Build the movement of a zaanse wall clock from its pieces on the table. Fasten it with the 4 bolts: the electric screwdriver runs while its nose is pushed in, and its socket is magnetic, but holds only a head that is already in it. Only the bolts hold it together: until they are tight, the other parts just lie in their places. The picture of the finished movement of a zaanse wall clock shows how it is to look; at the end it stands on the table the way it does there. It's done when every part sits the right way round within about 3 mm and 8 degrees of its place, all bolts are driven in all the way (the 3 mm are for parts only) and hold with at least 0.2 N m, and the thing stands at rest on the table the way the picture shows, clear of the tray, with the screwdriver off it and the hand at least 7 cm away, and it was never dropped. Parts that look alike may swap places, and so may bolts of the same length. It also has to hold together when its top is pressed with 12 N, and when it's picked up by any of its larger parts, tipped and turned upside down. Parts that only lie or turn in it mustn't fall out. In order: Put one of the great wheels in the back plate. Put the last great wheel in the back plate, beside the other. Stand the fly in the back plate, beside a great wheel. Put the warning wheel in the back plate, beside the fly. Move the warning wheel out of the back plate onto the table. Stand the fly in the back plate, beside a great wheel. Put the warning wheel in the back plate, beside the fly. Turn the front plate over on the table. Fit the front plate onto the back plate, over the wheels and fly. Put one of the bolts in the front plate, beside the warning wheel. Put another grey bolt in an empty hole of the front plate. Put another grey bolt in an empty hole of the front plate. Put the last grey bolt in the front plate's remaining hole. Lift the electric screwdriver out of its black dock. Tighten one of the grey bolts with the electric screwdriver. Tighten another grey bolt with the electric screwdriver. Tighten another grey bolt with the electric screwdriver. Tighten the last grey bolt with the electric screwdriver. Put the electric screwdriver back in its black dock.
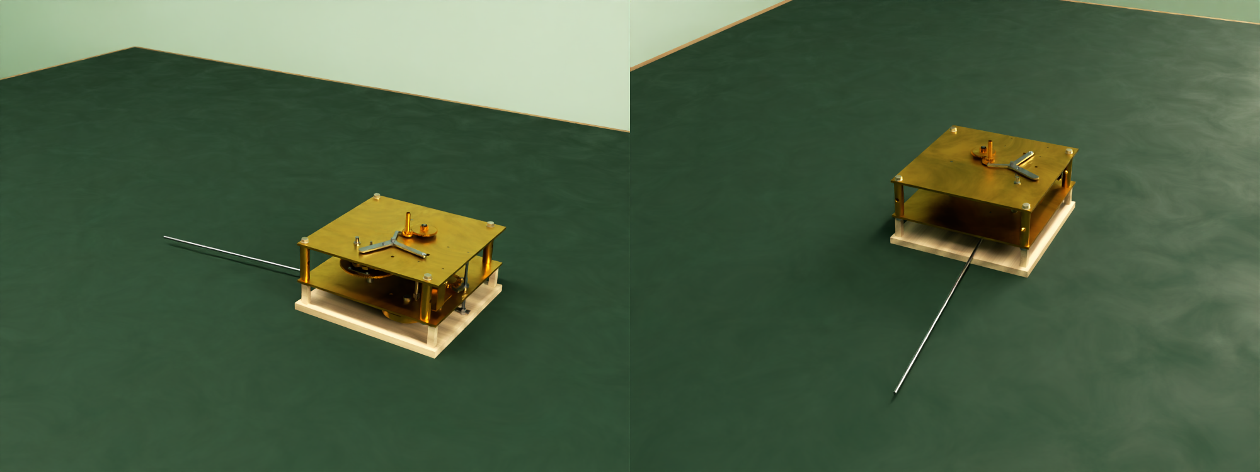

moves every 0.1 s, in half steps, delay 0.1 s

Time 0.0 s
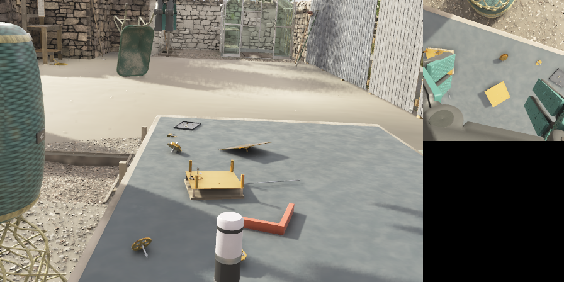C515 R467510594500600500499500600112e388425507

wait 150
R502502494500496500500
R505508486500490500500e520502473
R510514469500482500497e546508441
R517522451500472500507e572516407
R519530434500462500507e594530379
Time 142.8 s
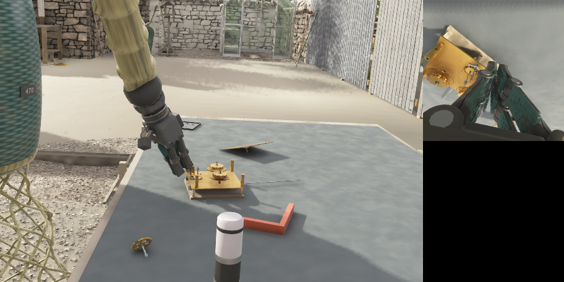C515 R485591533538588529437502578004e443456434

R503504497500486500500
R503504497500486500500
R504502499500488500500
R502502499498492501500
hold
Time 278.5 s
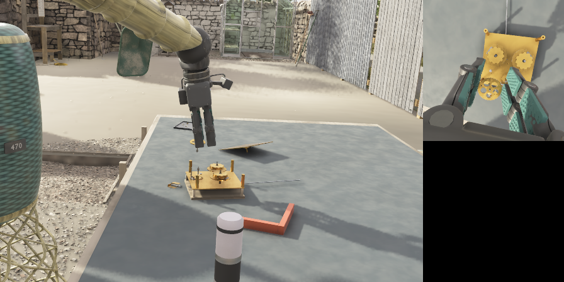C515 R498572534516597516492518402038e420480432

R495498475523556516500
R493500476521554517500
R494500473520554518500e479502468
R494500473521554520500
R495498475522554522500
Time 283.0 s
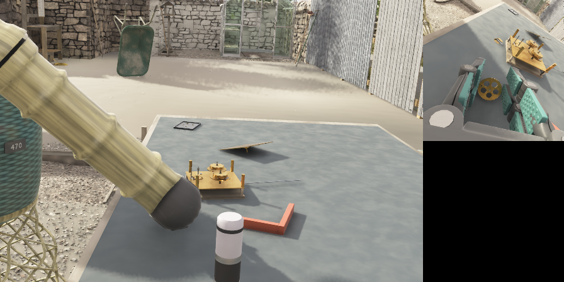C515 R485594479494539592597481515038e401492401

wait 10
R500502500
hold
R500502500
R500502500
R500504500
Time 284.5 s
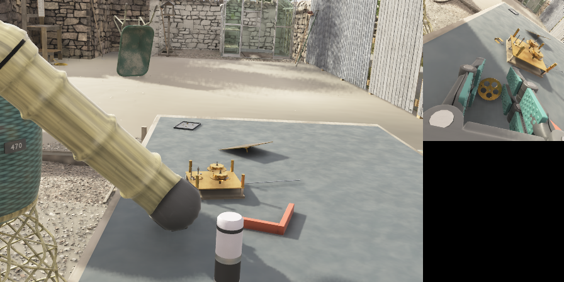C515 R485594478494539592597481515038e401493401

hold
R500502500
hold
R500502500
hold
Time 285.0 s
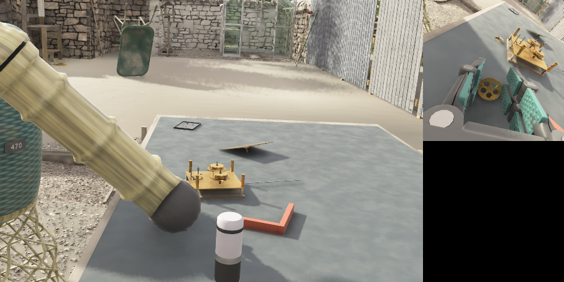C515 R485595478494539592597481515038e402493401

R501502502
R501502502
R500500500
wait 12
R501500502500500500515
R501500502500500500508
hold
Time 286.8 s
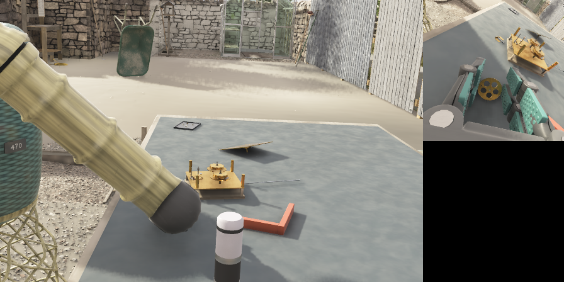C515 R485595478494539592597481515041e402493400

hold
hold
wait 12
R499498498
R499496496
R500494493
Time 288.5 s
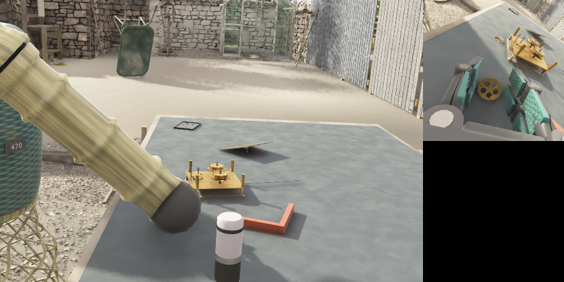C515 R485595478494539592597481514046e401493400

R501494490
R501490487
R500486486
R500476486
R500464486
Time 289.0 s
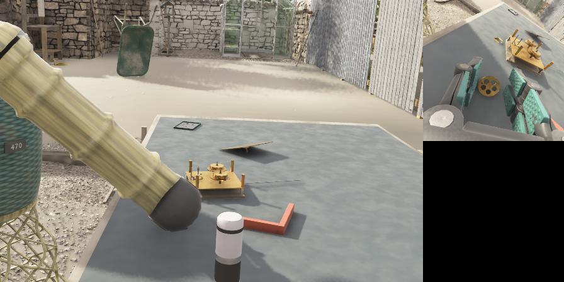C515 R485592475494539592597481514046e400492400

R501456487
R501452490
R500462493
R499472496
R502486499
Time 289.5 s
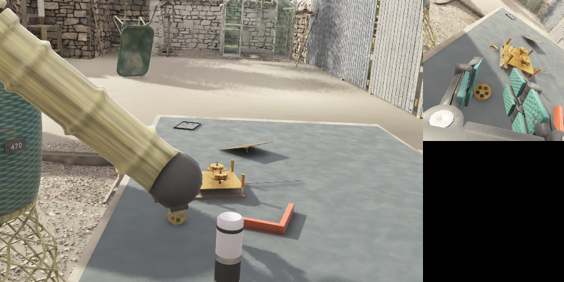C515 R485581472494539592597480514046e395486400

hold
hold
hold
hold
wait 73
Re492510488
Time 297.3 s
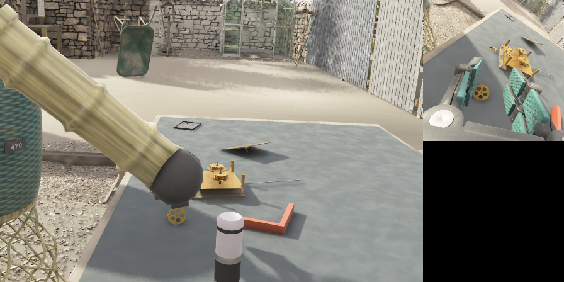C515 R486580471494539592597481515046e395485401

Re483528468
Re478542457
Re477548455
Re477550455
Re478552460
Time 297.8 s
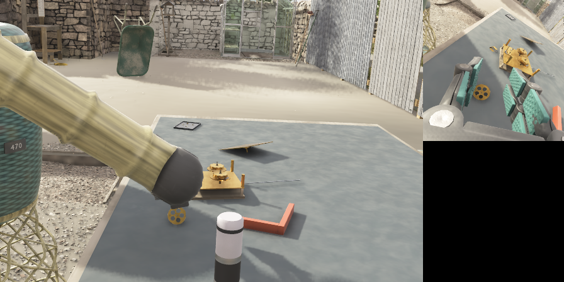C515 R486580472494539592597481515046e390496390

Re483540471
hold
hold
hold
hold
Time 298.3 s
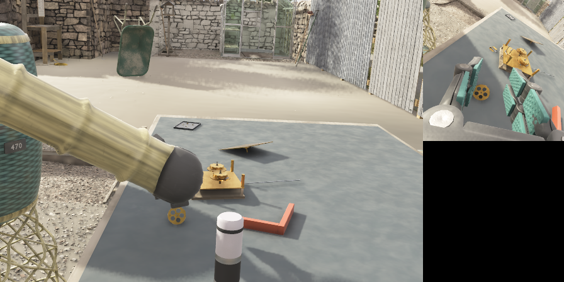C515 R486580472494539592597481515046e388501387

hold
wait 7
R500498500
R498492501
R498484501
R500478500
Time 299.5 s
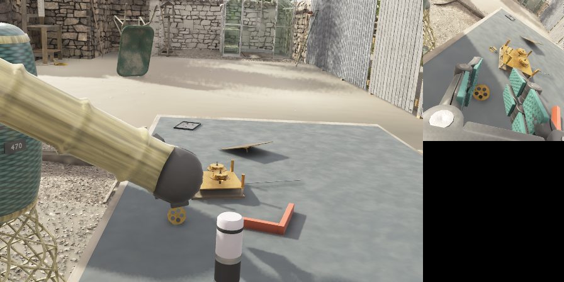C515 R486579471494539592597481515046e387501387

R501476502
R501478502
R501482502
R500490500
hold
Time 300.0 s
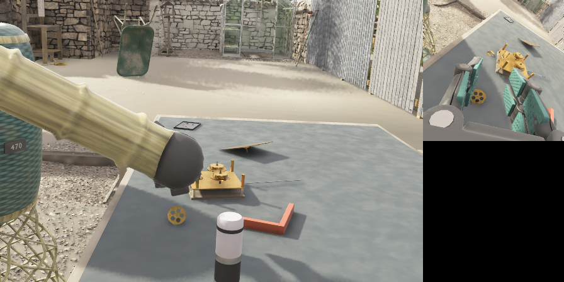C515 R486574471494539592597481514046e386498387

hold
hold
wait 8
R503500505 B500500507
R511500519500496500500 B500500519
R520500542500492500500 B500500533
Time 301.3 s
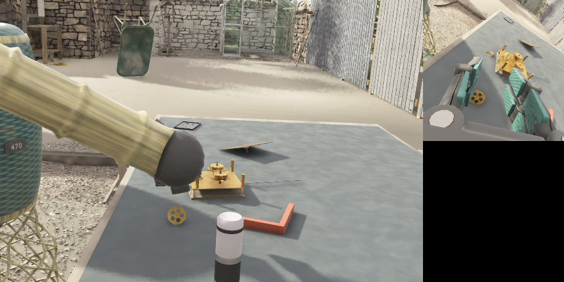C515 R486573473493539592597480515046e387498388

R525502558500490500500 B500500546
R524502560500490500500 B500500557
R519500556500490500500e545508532 B500500565
R512498548500492500500 B500500570
R505500537500494500500 B500500572
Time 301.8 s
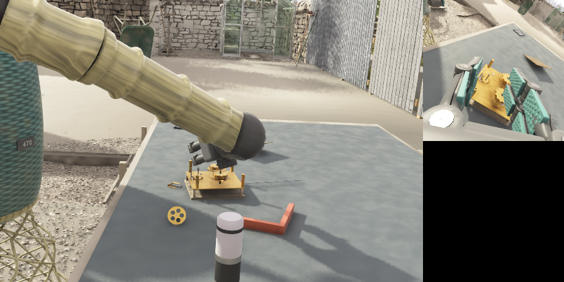C515 R502573515468539587589480541046e427499409

R502498523 B500500571
R500498506 B500500566
R499498488500502500500 B500500558
R501500471500506500500 B500500548
R502500457500508500500 B500500536
